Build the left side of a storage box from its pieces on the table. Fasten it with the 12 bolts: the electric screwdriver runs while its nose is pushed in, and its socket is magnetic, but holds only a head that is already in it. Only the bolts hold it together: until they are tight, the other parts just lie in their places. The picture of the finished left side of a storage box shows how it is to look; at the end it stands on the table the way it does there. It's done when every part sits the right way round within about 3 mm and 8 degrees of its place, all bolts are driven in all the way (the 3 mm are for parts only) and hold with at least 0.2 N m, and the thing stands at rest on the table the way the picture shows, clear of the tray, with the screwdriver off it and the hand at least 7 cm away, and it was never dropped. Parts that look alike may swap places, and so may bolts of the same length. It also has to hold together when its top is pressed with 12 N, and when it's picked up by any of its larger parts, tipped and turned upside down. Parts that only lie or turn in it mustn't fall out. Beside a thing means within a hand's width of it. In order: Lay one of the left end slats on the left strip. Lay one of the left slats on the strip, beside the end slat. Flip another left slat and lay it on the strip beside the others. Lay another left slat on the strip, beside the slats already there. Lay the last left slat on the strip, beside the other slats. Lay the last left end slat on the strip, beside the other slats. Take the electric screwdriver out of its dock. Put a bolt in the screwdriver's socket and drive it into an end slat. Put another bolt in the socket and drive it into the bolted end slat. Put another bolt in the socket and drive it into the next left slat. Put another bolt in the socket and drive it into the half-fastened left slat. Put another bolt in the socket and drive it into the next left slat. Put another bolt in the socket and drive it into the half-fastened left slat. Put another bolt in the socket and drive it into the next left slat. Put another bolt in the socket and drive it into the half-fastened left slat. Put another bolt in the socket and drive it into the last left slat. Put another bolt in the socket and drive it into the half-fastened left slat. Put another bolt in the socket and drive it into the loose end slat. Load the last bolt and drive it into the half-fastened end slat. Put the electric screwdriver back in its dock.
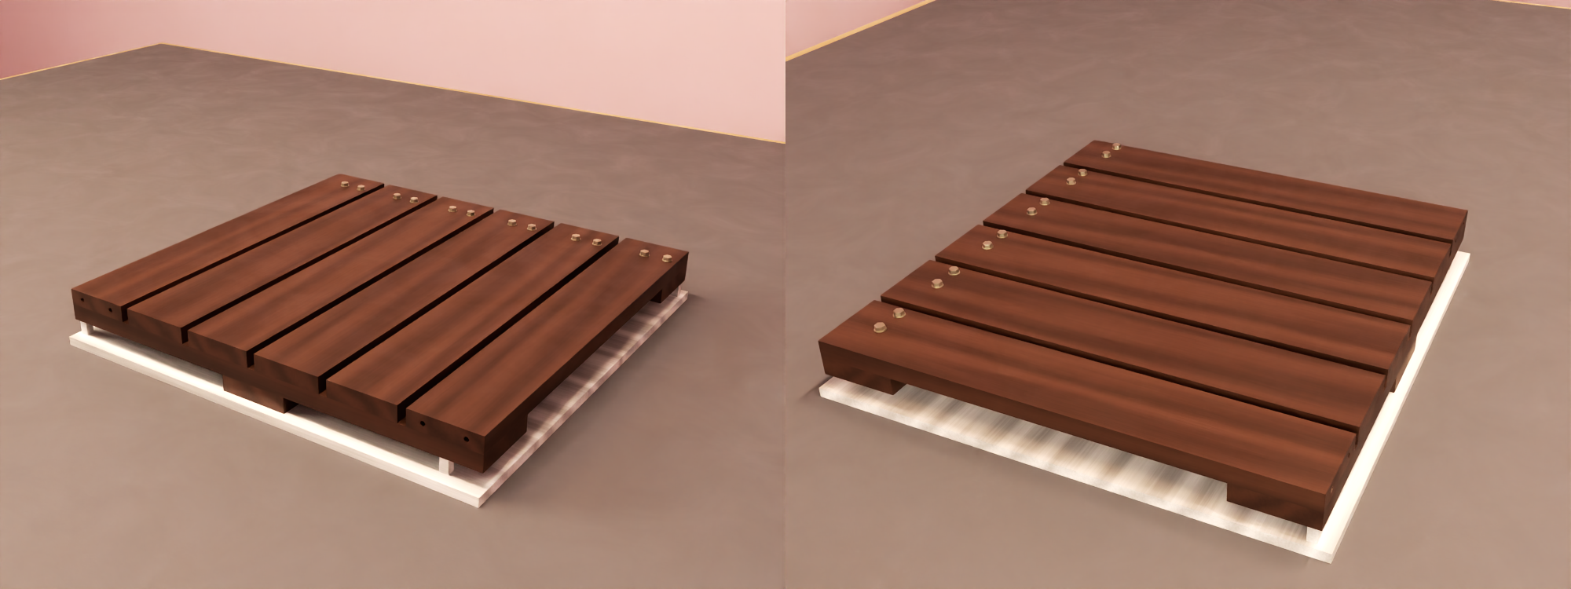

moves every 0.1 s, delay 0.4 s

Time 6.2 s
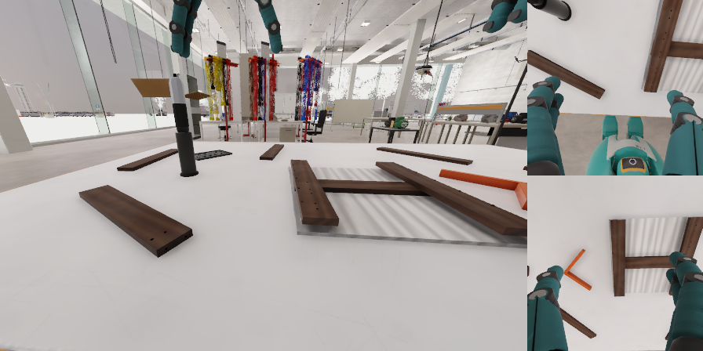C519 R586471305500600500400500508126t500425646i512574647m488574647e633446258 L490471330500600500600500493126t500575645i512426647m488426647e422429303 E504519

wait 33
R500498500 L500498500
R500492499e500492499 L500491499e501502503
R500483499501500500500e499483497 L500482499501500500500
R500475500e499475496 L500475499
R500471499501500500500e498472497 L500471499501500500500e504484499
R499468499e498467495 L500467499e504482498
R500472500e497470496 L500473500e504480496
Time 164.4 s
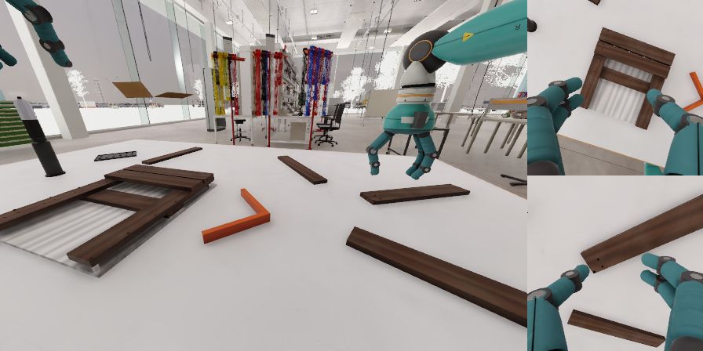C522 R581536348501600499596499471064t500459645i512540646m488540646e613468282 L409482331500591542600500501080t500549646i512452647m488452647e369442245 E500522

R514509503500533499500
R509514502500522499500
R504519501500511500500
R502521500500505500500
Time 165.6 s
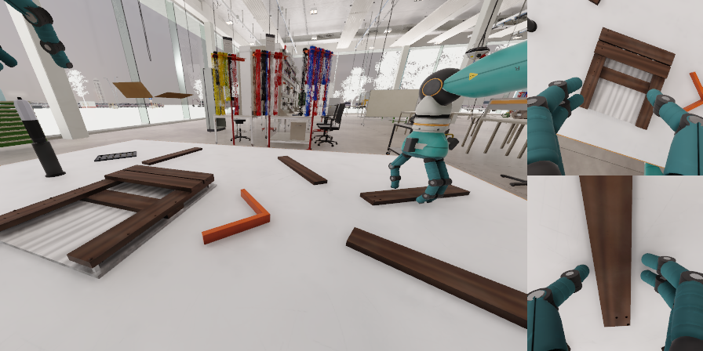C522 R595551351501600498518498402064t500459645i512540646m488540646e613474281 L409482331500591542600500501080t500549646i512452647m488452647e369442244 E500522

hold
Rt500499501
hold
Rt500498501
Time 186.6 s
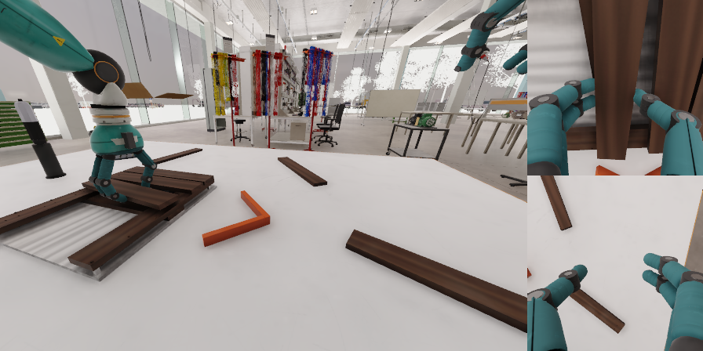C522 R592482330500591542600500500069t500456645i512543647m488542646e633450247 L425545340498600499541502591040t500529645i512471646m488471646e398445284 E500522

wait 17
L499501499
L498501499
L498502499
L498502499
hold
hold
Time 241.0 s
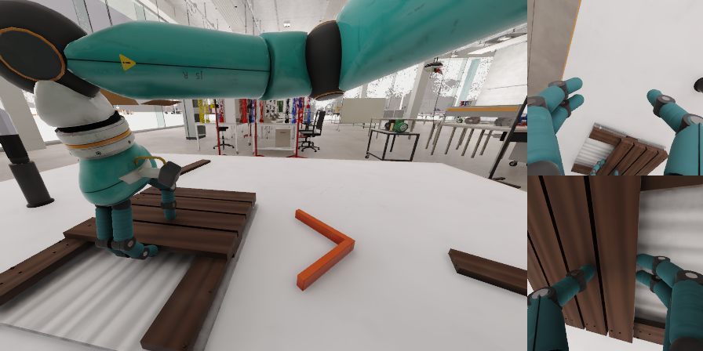C520 R457546310504596527485527405051t500466645i512534646m488534646e523485323 L356516287500600500476500597079t500549645i512452647m488452646e381441219 E470520

R499488499
R499491499
Rt500499500
hold
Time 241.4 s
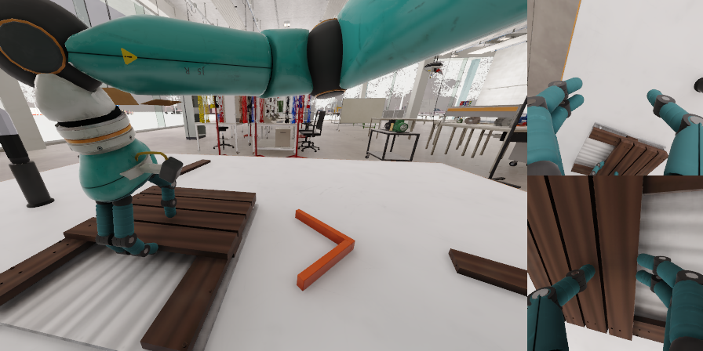C520 R457544310504596527486527405051t500466645i512535646m488534646e524484323 L356516287500600500476500597079t500549645i512452647m488452646e381441219 E470520

R500500500
hold
hold
hold
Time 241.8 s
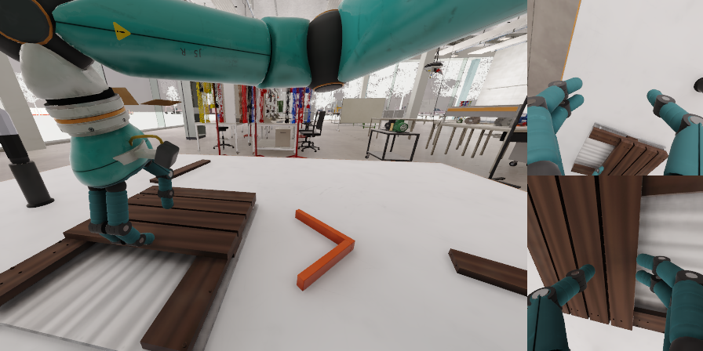C520 R457540310504596527486527405051t500466645i512534646m488534646e523482324 L356516287500600500476500597079t500549645i512452647m488452646e381441219 E470520

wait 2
R501497500
R501493499t500497500i500503500m500503500
R503486499497500501500
R507478499495500501500
R512470500492500501500t500494500i500506500m500506500
R516466500489501501500t500497500i500503500m500503500e522479510
R518467500487501502500t500491500i500509500m500509500
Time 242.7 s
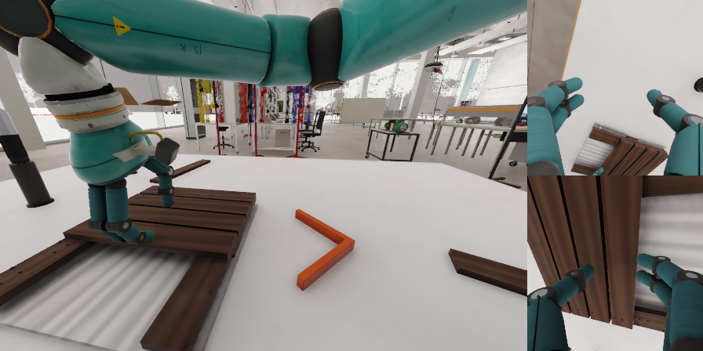C520 R457538310504596527486527405052t500465645i512534646m488534646e523481324 L356516287500600500477500597079t500549645i512452647m488452646e381441219 E470520

R516471500488501502500t500498500i500502500m500503500
R512480500491501501500t500493500i500507500m500508500
R507486500494500500500
R503493500
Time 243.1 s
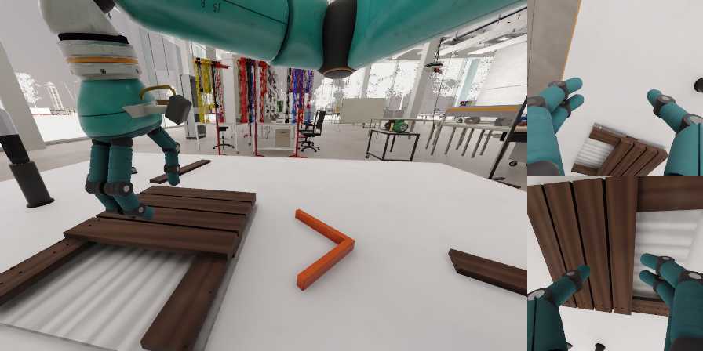C520 R462527309502599515485516402062t500460645i512539646m488539646e530475327 L356516287500600500476500597079t500549645i512452647m488452646e381441219 E470520

R501497500499500500500
hold
hold
hold
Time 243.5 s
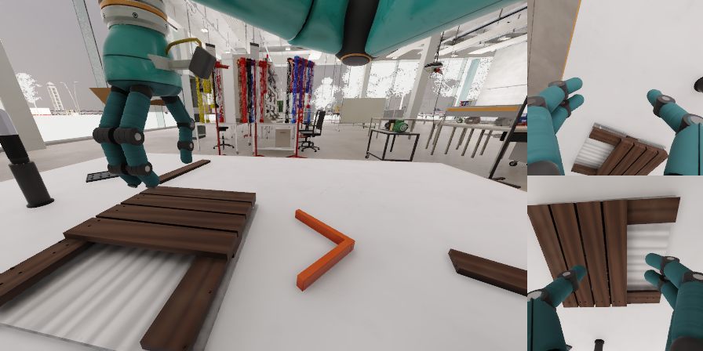C520 R467517309500600502484502401076t500453645i512546646m488546646e537471329 L356516287500600500476500597079t500549645i512452647m488452646e381441219 E470520

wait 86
B501501500
B505506501
B511513503
B516520505
B521526506
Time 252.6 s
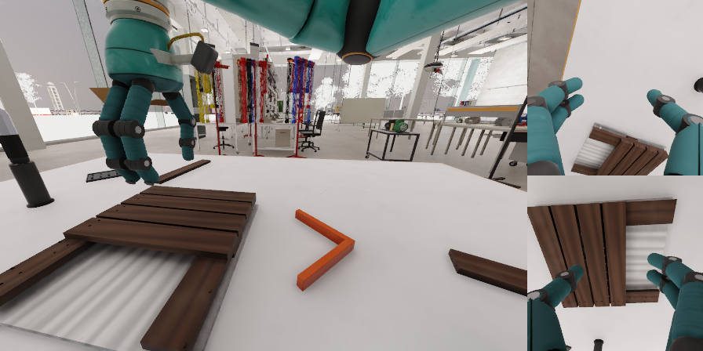C520 R468516309500600501484501401079t500452645i512547646m488548646e538471329 L356516287500600500476500597079t500549645i512452647m488452646e381441219 E470520

B525530507
B527533508
B527534508
B527534508
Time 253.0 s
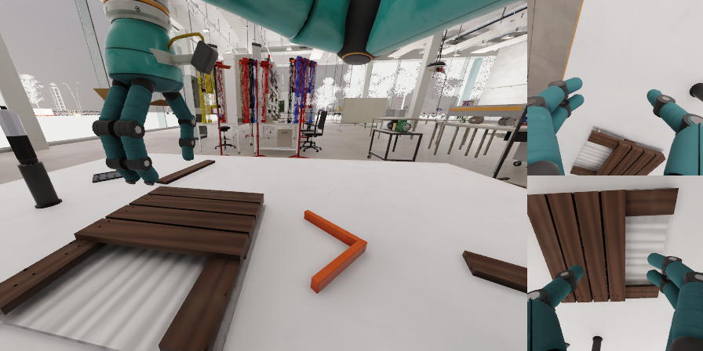C520 R467516308500600501485501401079t500452645i512547646m488548646e537472329 L356516287500600500476500597079t500549645i512452647m488452646e381442218 E470520

B526532508
B524529507
B520524506
B515518505
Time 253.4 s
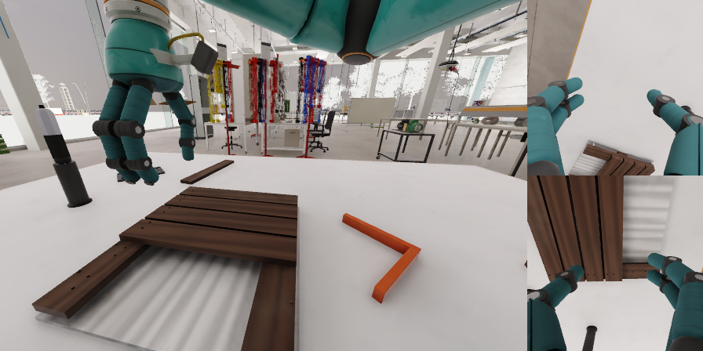C520 R463514311500600501484501401079t500452645i512547646m488548646e534469331 L352514290500600500477500597079t500549645i512452647m488452646e377439221 E470520

B510512503
B505506501
B503504501
B507508502
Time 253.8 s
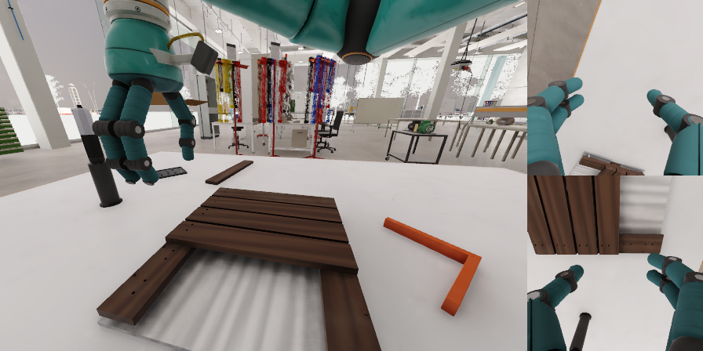C519 R463517315500600501483501402079t500452645i512547646m488548646e534472335 L352517296500600500478500598079t500549645i512452647m488452646e376442226 E470520

B514515504
B520522506
B525528507
B528532508
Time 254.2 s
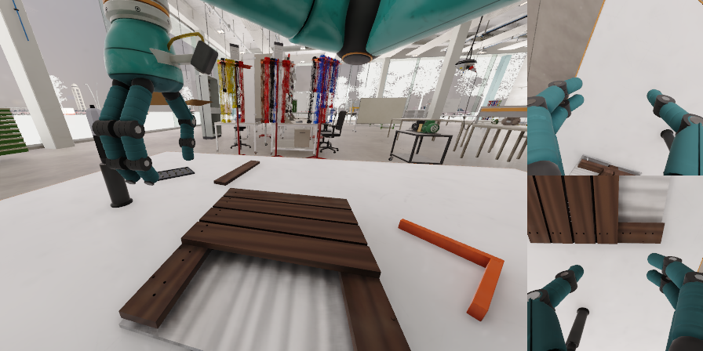C520 R467515310500600501483501401079t500452645i512547646m488548646e537470330 L355515290500600500478500597079t500549645i512452647m488452646e379440221 E470520

B530533508
B531534508
B530533508
B527530508
